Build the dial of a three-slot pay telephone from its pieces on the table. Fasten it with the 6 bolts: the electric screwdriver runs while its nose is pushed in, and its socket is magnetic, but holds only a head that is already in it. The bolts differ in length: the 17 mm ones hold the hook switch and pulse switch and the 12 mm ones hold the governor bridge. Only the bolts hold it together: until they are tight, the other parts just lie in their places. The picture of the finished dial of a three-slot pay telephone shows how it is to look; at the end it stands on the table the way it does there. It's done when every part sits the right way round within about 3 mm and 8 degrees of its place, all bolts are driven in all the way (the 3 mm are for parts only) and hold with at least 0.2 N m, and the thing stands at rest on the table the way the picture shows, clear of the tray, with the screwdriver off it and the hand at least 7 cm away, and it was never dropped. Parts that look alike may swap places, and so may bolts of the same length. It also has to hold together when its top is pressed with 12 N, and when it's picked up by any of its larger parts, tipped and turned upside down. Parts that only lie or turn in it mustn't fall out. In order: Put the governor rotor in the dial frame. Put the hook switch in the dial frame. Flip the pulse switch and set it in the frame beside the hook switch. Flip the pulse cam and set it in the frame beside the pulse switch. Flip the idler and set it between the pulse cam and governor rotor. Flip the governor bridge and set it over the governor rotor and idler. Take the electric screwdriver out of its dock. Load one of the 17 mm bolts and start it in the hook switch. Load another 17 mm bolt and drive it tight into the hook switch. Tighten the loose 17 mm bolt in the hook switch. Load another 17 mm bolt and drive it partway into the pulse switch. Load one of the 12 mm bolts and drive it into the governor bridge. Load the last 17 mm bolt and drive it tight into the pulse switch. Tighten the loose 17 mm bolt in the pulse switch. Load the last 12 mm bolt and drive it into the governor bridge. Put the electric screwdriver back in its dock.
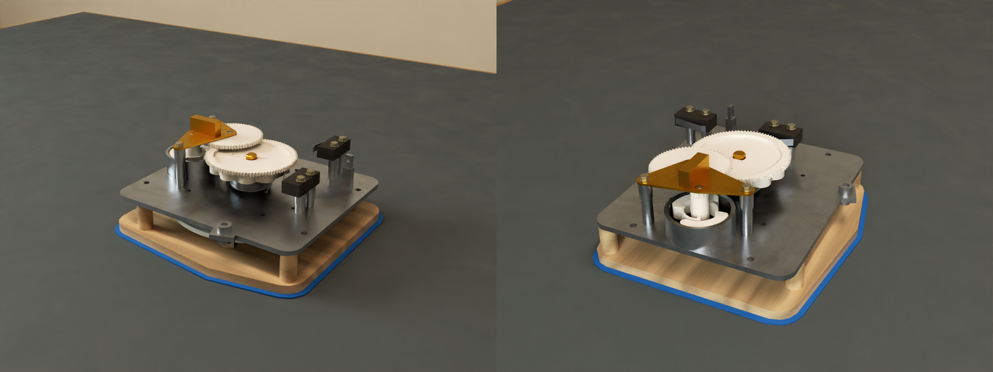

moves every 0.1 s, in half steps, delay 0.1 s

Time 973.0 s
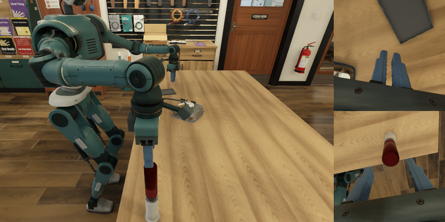C530 R487586340500600500502500400057e421541374 L509625568500600500549500587010e442574602

R500488498
hold
R500500500
hold
hold
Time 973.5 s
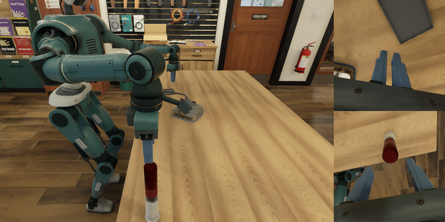C530 R487583340500600500502500400057e421540374 L509625568500600500549500587010e442574602

hold
hold
hold
hold
hold
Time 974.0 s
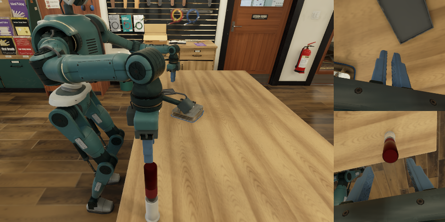C530 R487583340500600500502500400057e421540374 L509625568500600500549500587010e442574602

hold
hold
hold
hold
hold
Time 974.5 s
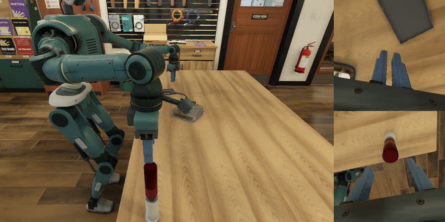C530 R487583340500600500502500400057e421540374 L509625568500600500549500587010e442574602

done
